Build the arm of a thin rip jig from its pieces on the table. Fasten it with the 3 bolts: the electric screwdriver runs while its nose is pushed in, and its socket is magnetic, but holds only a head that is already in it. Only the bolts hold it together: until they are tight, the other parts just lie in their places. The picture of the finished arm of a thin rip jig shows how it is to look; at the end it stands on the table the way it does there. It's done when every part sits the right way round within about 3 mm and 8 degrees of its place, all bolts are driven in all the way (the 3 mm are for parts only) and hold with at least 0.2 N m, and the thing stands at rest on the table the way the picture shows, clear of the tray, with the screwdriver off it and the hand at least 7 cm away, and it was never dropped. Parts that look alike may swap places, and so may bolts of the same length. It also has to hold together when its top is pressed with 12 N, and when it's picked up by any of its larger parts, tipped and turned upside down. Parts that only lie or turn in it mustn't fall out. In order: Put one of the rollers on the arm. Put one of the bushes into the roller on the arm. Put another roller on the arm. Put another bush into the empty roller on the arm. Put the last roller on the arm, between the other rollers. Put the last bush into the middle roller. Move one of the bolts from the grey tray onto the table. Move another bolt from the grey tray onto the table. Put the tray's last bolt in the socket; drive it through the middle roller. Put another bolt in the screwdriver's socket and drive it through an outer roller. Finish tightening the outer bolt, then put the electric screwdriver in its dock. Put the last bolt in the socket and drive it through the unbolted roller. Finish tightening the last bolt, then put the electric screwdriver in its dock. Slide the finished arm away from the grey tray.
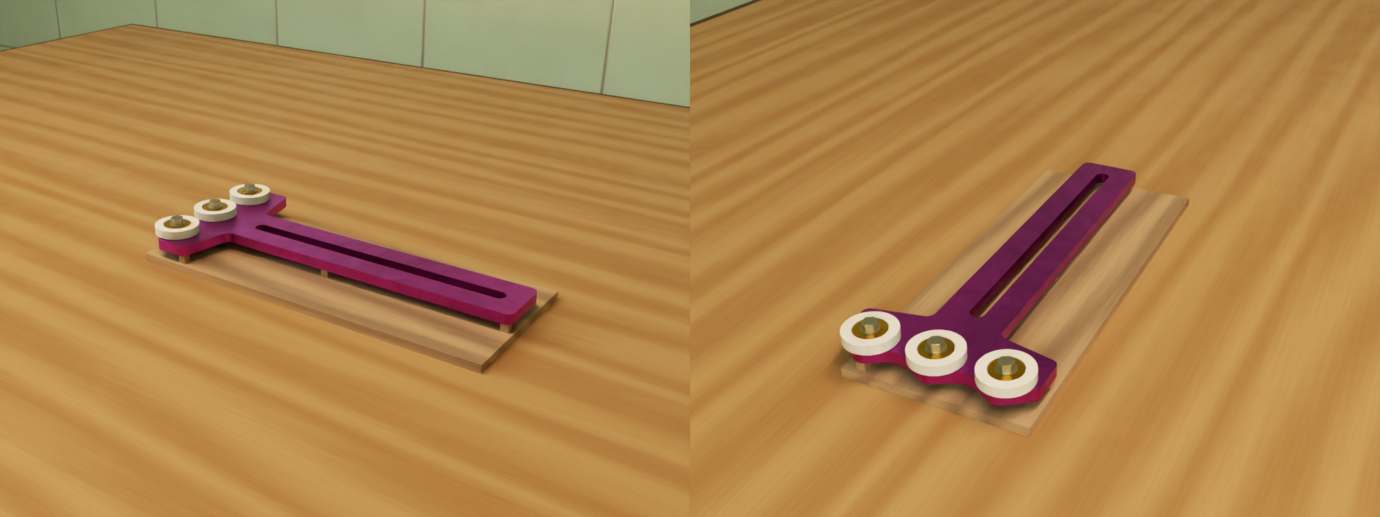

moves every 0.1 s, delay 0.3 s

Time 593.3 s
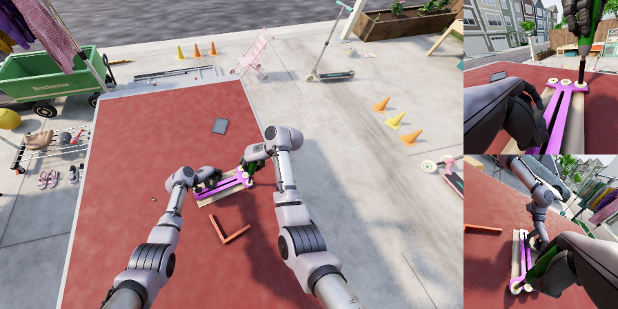C558 R518675343499600496401499515023t515527624i522565625m505565625r488543556l472540551e539627265 L482711344550586490459513410004t516468608i522439610m505456574r489460566l473462560e448637256 E500558

hold
hold
hold
hold
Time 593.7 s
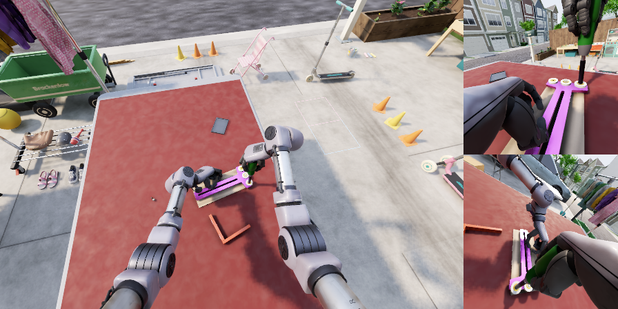C558 R518675343499600496401499515023t515527624i522565625m505565625r488543556l472540551e539627265 L482711344550586490459513410004t516468608i522439610m505456574r489460566l473462560e448637256 E500558

hold
hold
Rm500484494
hold
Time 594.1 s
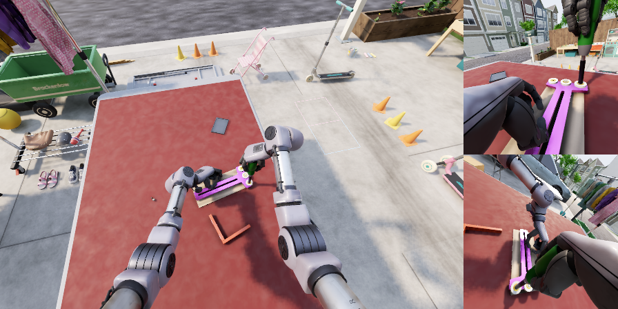C558 R518675343499600496401499515023t515527624i522565625m505565625r488543556l472540551e539627265 L482711344550586490459513410004t516468608i522439610m505456574r489460566l473462560e448637256 E500558

hold
hold
hold
hold
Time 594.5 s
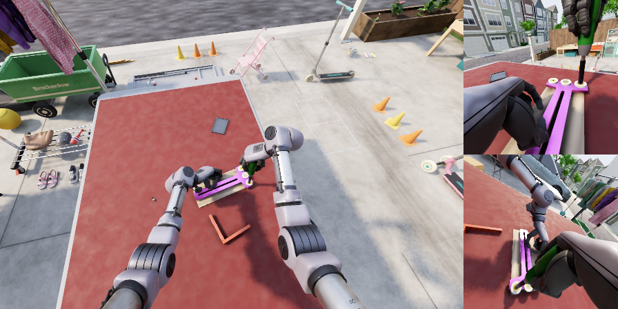C558 R518675343499600496401499515023t515527624i522565625m505565626r488543556l472540551e539627265 L482711344550586490459513410005t516468608i522439610m505456574r489460566l473462560e448637256 E500558

hold
hold
hold
hold
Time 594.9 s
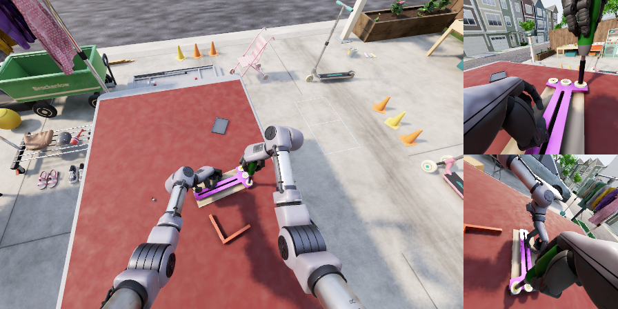C558 R518675343499600496401499515023t515527624i522565625m505565626r488543556l472540551e539627265 L482711344550586490459513410005t516468608i522439610m505456574r489460566l473462560e448637256 E500558

hold
hold
hold
hold
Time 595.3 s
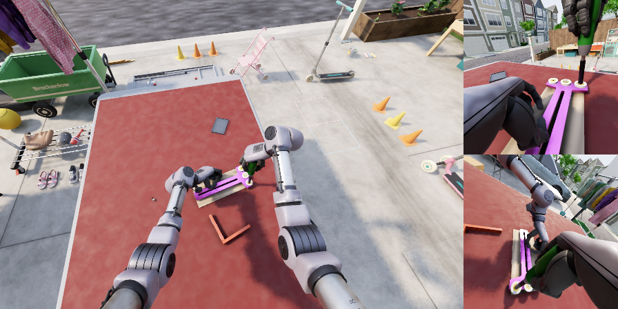C558 R518675343499600496401499515023t515527624i522565625m505565626r488543556l472540551e539627265 L482711344550586490459513410005t516468608i522439610m505456574r489460566l473462560e448637256 E500558

hold
hold
R501504500
R501507500t503534486
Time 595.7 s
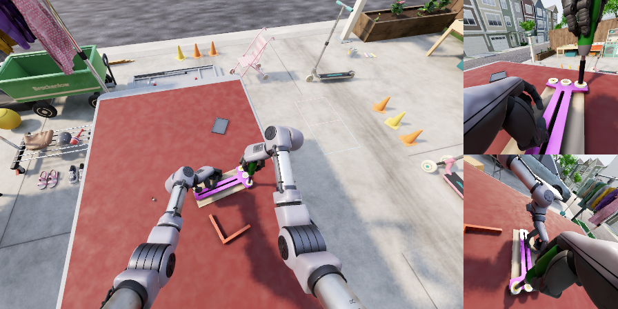C558 R518675343499600496401499515023t515527624i522565625m505565626r488543556l472540551e539627265 L482711344550586490459513410005t516468608i522439610m505456574r489460566l473462560e448637256 E500558

R500507499
R500505499
Rt510534487i499486495m500483493
Rt512534487
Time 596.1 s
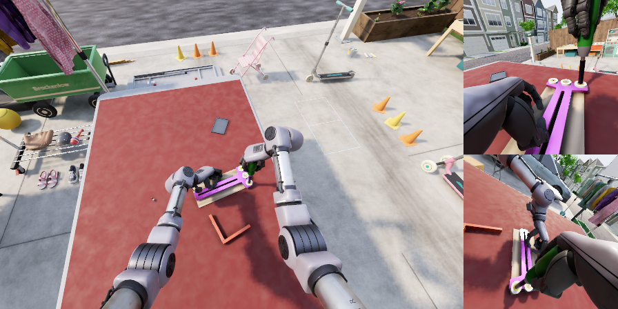C558 R518676343498600496401499515023t511527624i522564625m505566626r488543556l472540551e540627265 L482711344550586490459513410005t516468608i522439610m505456574r489460566l473462560e448637256 E500558

Ri499484495
hold
Rm500484493
hold
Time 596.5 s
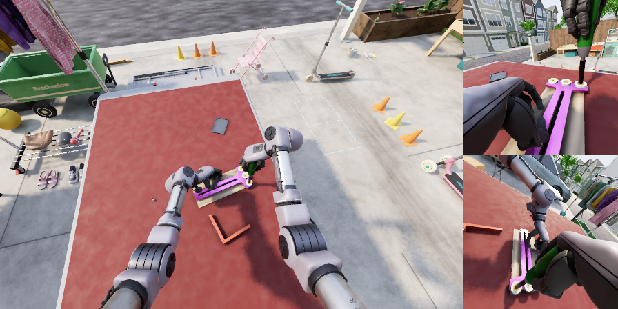C558 R518676343498600495401499515023t513527624i522564625m505565626r488543556l472540551e540627265 L482711344550586490459513410005t515468608i522439610m505456574r489460566l473462560e448637256 E500558

R501503499i499483494
R501501499
R501499499
R500499499
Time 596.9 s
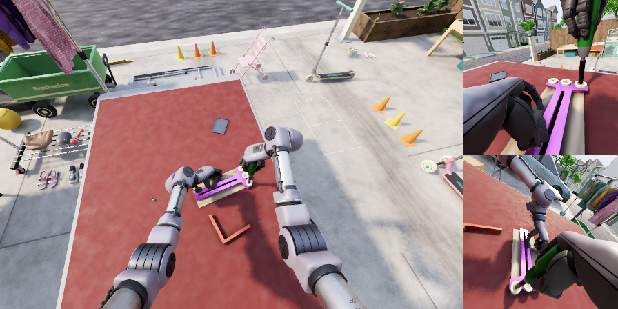C558 R518676343498600496401499515023t514527624i522565626m505565626r488543556l472540551e540627265 L482711344550586490459513410005t515468608i522439610m505456574r489460566l473462560e448637256 E500558

hold
hold
R501501499
hold
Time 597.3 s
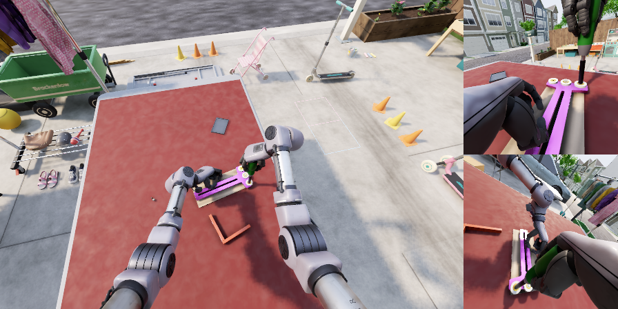C558 R518675343498600496401499515023t514527624i522565626m505565626r488543556l472540551e540627265 L482711344550586490459513410004t515468608i522439610m505456574r489460566l473462560e448637256 E500558

hold
hold
hold
hold
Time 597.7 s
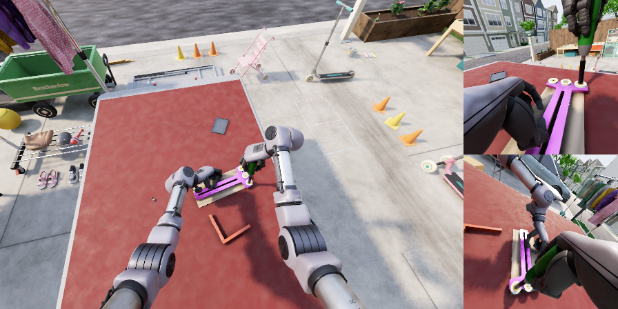C558 R519675343498600496401499515023t514527624i522565626m505565626r488543556l472540551e540627265 L482711344550586490459513410004t515468608i522439610m505456574r489460566l473462560e448637256 E500558

Lt498501502
hold
hold
L500503498
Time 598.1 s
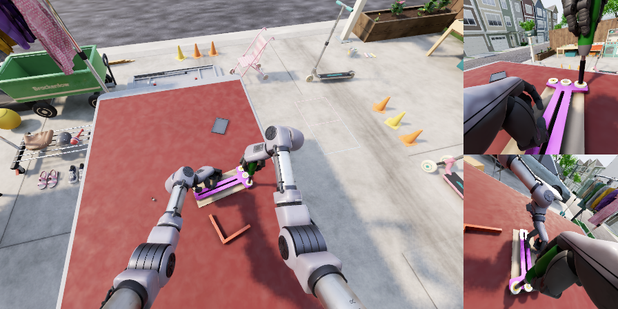C558 R519675343498600496401499515023t514527624i522565626m505565626r488543556l472540551e540627265 L482711344550586490459513410004t515468608i522439610m505456574r489460566l473462560e448637256 E500558

hold
hold
hold
Lt497502501
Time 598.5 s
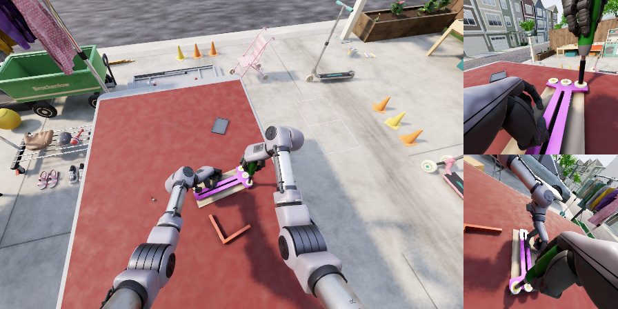C558 R519675343498600496401499515023t514527624i522565626m505565626r488543556l472540551e540627265 L482711344550586490459513410004t516467608i522439610m505456574r489460566l473462560e448637256 E500558

hold
hold
hold
hold
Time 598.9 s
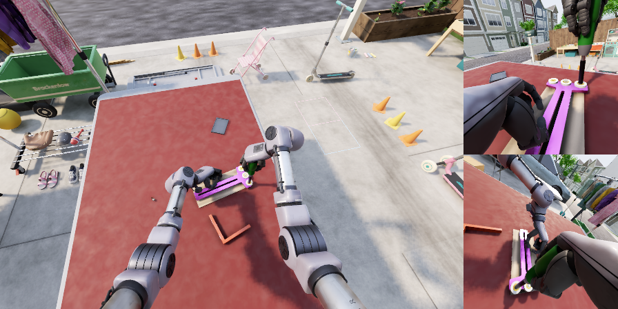C558 R519675343498600496401499515023t514527624i522565626m505565626r488543556l472540551e540627265 L482711344550586490459513410004t516467608i522439610m505456574r489460566l473462560e448637256 E500558

hold
hold
hold
hold
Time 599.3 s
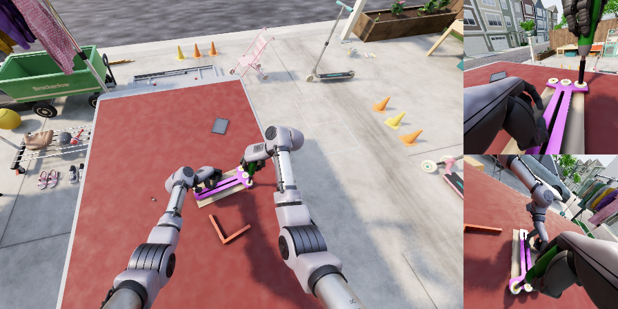C558 R519675343498600496401499515023t514527624i522565626m505565626r488543556l472540551e540627265 L482711344550586490459513410004t516467608i522439610m505456574r489460566l473462560e448637256 E500558

hold
hold
hold
hold
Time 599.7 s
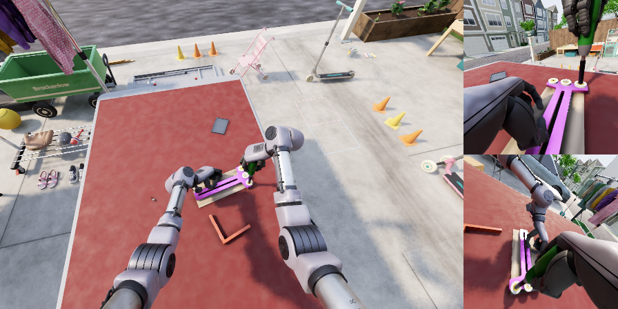C558 R519675343498600496401499515023t514527624i522565626m505565626r488543556l472540551e540627265 L482711344550586490459513410004t515467608i522439610m505456574r489460566l473462560e448637256 E500558

Lt497502502
hold
hold
hold
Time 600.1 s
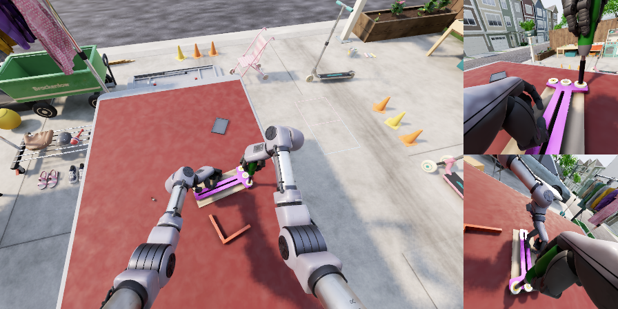C558 R519675343498600496401499515023t515527624i522565626m505565626r488543556l472540551e540627265 L482711344550586490459513410004t515467608i522439610m505456574r489460566l473462560e448637256 E500558

hold
Lt497503501
hold
hold
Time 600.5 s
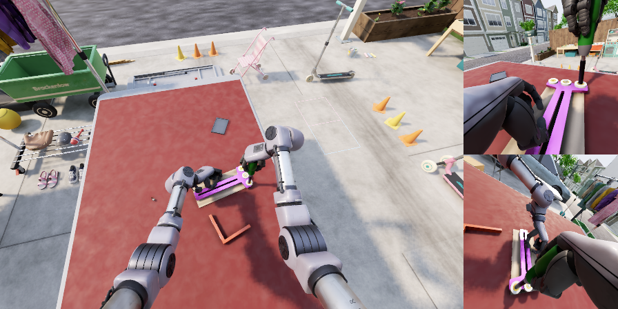C558 R519675343498600496401499515023t515527624i522565626m505565626r488543556l472540551e540627265 L482711344550586490459513410004t515467608i522439610m505456574r489460566l473462560e448637256 E500558

hold
hold
Lt498502502
hold
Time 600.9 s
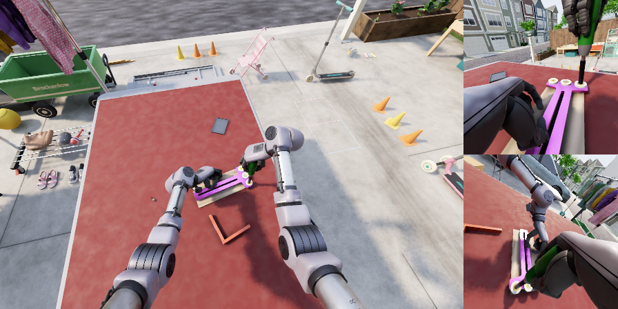C558 R519675343498600496401499515023t515527624i522565626m505565626r488543556l472540551e540627265 L482711344550586490459513410005t515468608i522439610m505456574r489460566l473462560e448637256 E500558

hold
hold
hold
hold
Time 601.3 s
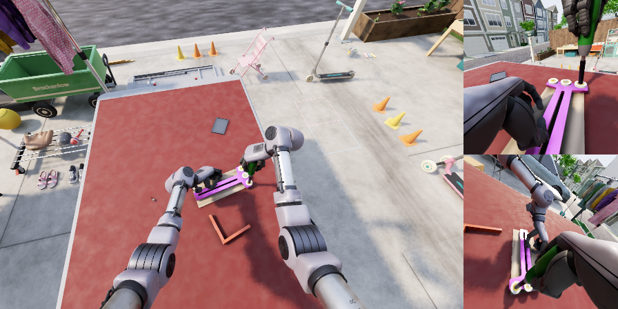C558 R519675343498600496401499515023t515527624i522565626m505565626r488543556l472540551e540627265 L482711344550586490459513410005t515468608i522439610m505456574r489460566l473462560e448637256 E500558

hold
hold
hold
hold
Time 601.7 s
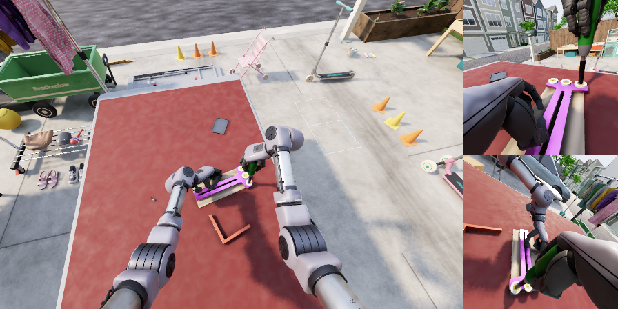C558 R519675343498600496401499515023t515527624i522565626m505565626r488543556l472540551e540627265 L482711344550586490459513410005t516468608i522439610m505456574r489460566l473462560e448637256 E500558

hold
hold
hold
Lt498502501
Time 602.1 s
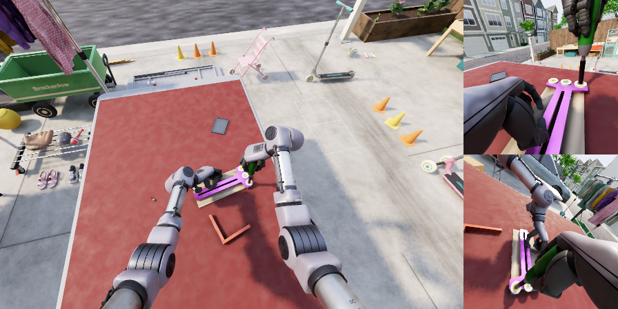C558 R519675343498600496401499515023t515527624i522565626m505565626r488543556l472540551e540627265 L482711344550586490459513410005t516468608i522439610m505456574r489460566l473462560e448637256 E500558

R500500499
R500499499t504523493i499489497m500489496
R500499500t501506499i500497499m500497499
Rt500499500i500501500m500501500
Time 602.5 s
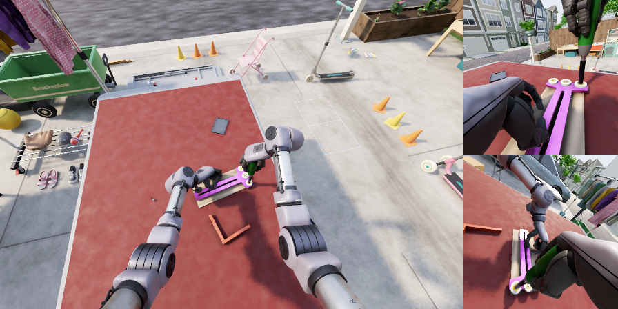C558 R519675343498600496401499515023t515527624i522565626m505565626r488543556l472540551e540627265 L482711344550586490459513410004t516468608i522439610m505456574r489460566l473462560e448637256 E500558

R500499500t500501500i500499500m500499500
Rt500501500i500499500m500499500
R500497500t501505499i500497499m500497498r500497510l501497509
R500495500t501511498i500494498m500494497r500498509l501498507
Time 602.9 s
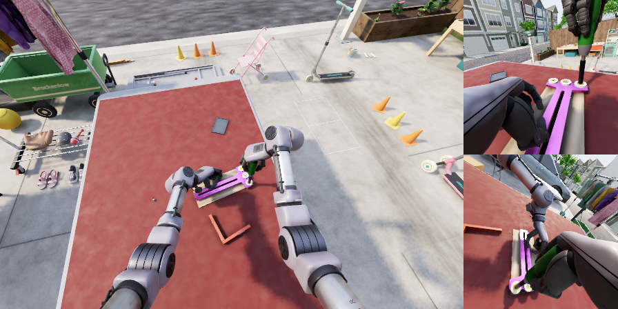C558 R519675343498600496401499515027t514525625i522567626m505567626r488543556l472540551e540627265 L482711344550586490459513410004t516467608i522439610m505456574r489460566l473462560e448637256 E500558

R500493500t502515497i499492498m500492497r500499504l500499503
R500491500t502520495i499491498m500491497r500500497l500500498 Lt498503502
R500489501r500500497l500500498 L500502499
R500488500t501517496r500500497l500500498 L500500499
